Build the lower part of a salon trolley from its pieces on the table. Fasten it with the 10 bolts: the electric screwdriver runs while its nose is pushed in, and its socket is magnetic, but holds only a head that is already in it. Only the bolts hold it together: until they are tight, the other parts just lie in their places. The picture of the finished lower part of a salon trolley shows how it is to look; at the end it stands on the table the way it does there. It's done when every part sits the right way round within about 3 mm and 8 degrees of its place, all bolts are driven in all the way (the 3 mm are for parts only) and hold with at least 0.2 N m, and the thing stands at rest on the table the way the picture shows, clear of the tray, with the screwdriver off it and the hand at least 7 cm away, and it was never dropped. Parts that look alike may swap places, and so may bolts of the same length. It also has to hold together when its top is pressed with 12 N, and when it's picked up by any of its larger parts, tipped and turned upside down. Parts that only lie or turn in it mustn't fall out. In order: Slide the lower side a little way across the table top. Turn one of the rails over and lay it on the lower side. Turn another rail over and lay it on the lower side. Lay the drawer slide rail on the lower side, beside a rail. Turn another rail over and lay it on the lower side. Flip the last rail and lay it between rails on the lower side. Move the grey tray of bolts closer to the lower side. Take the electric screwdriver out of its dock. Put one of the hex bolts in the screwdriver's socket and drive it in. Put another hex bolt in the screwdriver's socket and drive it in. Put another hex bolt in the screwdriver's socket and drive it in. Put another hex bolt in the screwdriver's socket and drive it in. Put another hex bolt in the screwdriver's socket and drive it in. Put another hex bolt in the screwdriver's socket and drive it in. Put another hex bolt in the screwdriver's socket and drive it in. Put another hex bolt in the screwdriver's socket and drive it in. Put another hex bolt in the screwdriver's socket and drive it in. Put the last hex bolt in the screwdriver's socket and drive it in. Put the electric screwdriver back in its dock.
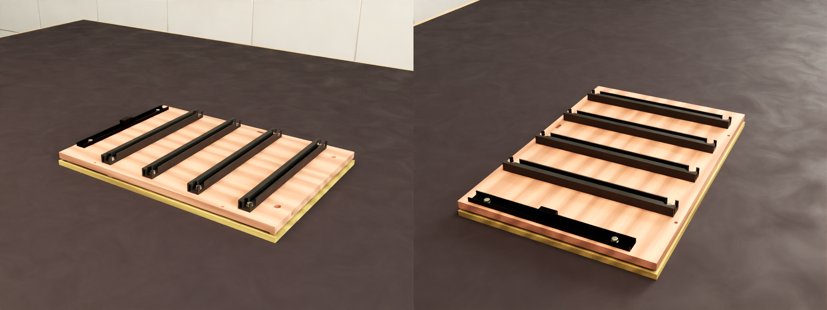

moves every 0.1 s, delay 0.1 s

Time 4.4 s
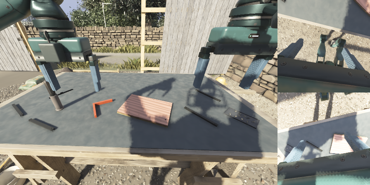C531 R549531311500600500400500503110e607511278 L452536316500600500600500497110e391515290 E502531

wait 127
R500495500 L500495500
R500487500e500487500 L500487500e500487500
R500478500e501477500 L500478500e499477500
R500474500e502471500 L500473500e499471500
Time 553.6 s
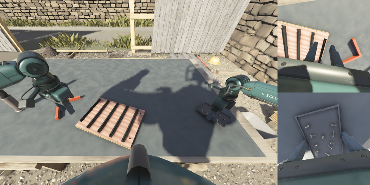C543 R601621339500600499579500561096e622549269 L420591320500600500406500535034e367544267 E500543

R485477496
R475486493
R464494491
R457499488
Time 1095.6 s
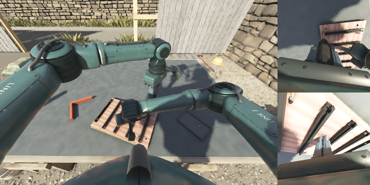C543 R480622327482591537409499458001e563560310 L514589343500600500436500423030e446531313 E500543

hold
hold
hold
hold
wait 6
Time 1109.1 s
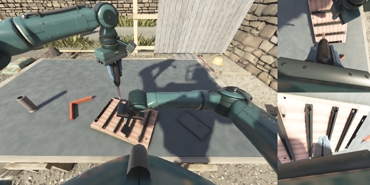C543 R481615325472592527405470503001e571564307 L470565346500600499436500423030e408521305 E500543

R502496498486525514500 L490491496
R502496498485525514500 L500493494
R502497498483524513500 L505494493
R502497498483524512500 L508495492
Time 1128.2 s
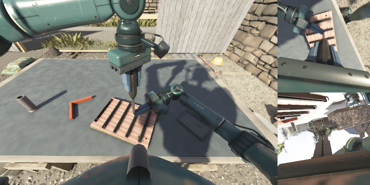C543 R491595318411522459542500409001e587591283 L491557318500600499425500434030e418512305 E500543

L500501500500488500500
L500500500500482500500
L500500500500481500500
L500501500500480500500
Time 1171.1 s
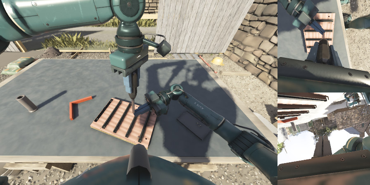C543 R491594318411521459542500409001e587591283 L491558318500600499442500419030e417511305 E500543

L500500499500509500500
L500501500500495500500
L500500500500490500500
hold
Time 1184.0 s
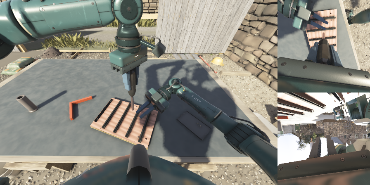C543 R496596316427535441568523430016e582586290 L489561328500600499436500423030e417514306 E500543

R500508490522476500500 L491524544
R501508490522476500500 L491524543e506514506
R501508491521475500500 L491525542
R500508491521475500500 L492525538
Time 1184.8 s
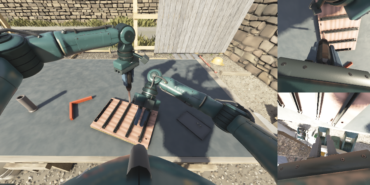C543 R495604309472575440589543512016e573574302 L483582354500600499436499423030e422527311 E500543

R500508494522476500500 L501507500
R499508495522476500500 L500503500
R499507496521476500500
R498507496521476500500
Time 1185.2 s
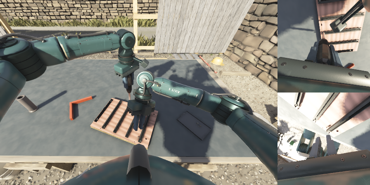C543 R495607307488590457580534550016e571570305 L483585354500600499436499423030e422529311 E500543

R498507496521476500500
R497507497521476500500
R497508497519478500500
R497509497517481500500
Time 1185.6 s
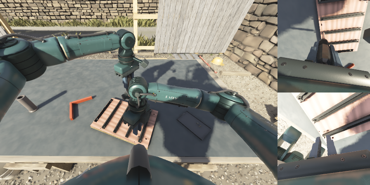C543 R494610306499599484556514581016e569567307 L483585354500600499436499423030e422529311 E500543

R498512498512487500500
R498513499508492501500
R499511499503496501500
R500508499
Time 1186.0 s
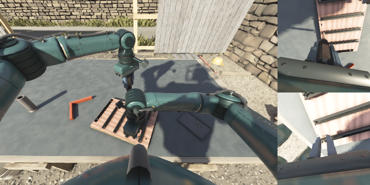C543 R493615305500600500541500591016e568567307 L483584354500600499436499423030e422529311 E500543

R500504500500500500500
hold
hold
hold
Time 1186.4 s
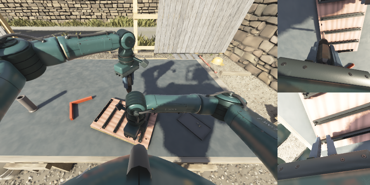C543 R493616305500600500541500591016e568567306 L483584354500600499436499423030e422529311 E500543

hold
hold
hold
hold
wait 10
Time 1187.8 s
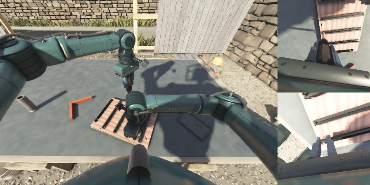C543 R493616305500600500541500591016e568567306 L483584354500600499436499423030e422529311 E500543

hold
hold
hold
hold
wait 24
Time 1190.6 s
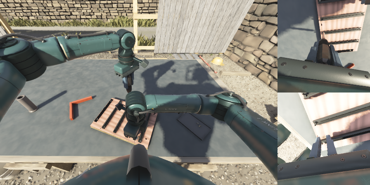C543 R493616305500600500541500591016e568567306 L483584354500600499436499423030e422529311 E500543

hold
hold
hold
hold
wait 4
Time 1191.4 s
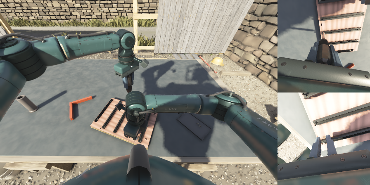C543 R493616305500600500541500591016e568567306 L483584354500600499436499423030e422529311 E500543

hold
hold
hold
hold
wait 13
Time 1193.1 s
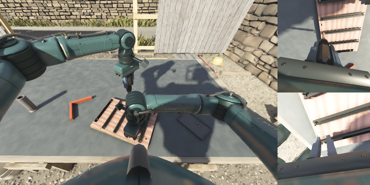C543 R493616305500600500541500591016e568567306 L483584354500600499436499423030e422529311 E500543

hold
hold
hold
hold
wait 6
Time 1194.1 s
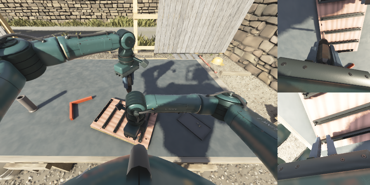C543 R493616305500600500541500591016e568567306 L483584354500600499436499423030e422529311 E500543

hold
hold
hold
hold
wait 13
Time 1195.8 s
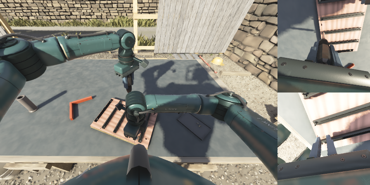C543 R493616305500600500541500591016e568567306 L483584354500600499436499423030e422529311 E500543

hold
hold
hold
hold
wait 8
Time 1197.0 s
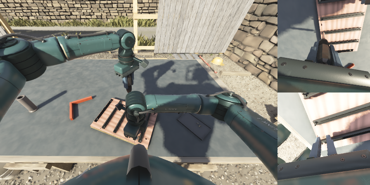C543 R493616305500600500541500591016e568567306 L483584354500600499436499423030e422529311 E500543

hold
hold
hold
hold
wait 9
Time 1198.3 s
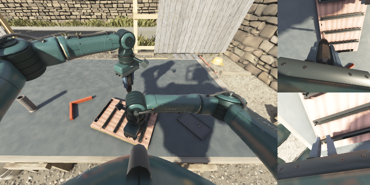C543 R493616305500600500541500591016e568567306 L483584354500600499436499423030e422529311 E500543

hold
hold
hold
hold
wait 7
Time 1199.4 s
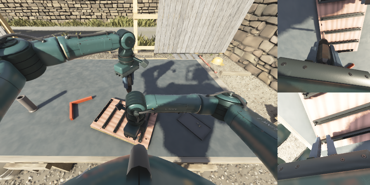C543 R493616305500600500541500591016e568567306 L483584354500600499436499423030e422529311 E500543

hold
hold
hold
hold
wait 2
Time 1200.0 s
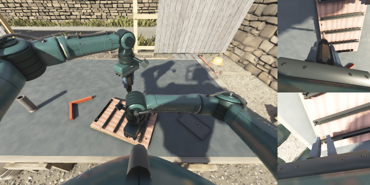C543 R493616305500600500541500591016e568567306 L483584354500600499436499423030e422529311 E500543

hold
hold
hold
hold
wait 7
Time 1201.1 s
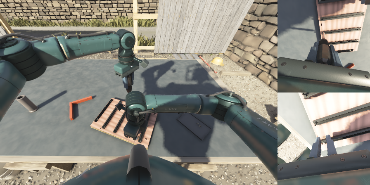C543 R493616305500600500541500591016e568567306 L483584354500600499436499423030e422529311 E500543

hold
hold
hold
hold
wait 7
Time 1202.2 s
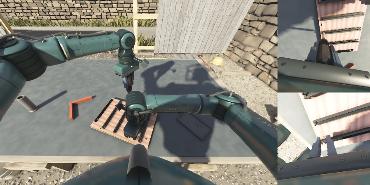C543 R493616305500600500541500591016e568567306 L483584354500600499436499423030e422529311 E500543

hold
hold
hold
hold
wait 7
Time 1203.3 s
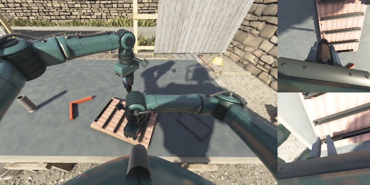C543 R493616305500600500541500591016e568567306 L483584354500600499436499423030e422529311 E500543

hold
hold
hold
hold
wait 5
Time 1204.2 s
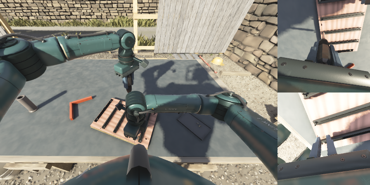C543 R493616305500600500541500591016e568567306 L483584354500600499436499423030e422529311 E500543

hold
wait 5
R500502500500499500503
R500507500500498500500 L501500500
R500511500500497500500 L501502500
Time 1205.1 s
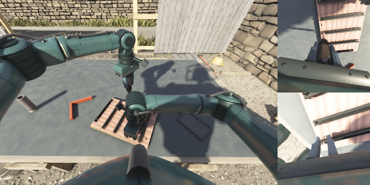C543 R493617305500600500540500592019e568567306 L483584354500600499436499423030e422529311 E500543

R501510500 L501503500
R500508500 L500503500
R500509500 L500502500
R500509500500500500491 L500502500
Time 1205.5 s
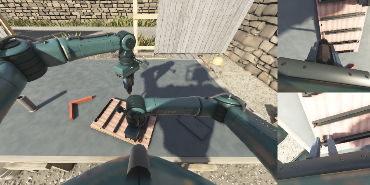C543 R493621305500600500538500592019e568569306 L484586355500600499436499423030e423529311 E500543

R500506500
hold
R500502500
hold
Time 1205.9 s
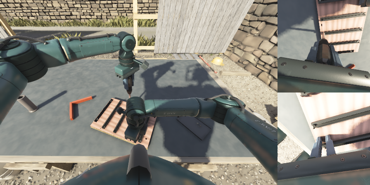C543 R493623305500600500538500592013e568570305 L484586355500600499436499423030e423530311 E500543

R500502499500500500497
hold
R499501499
R496500498
R492500496
R489500495
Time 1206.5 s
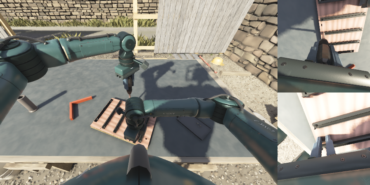C543 R492623305500600500538500592012e568570305 L484586355500600499436499423030e423530311 E500543

R490500496
R493500497
R497501498
R499501499500500500506
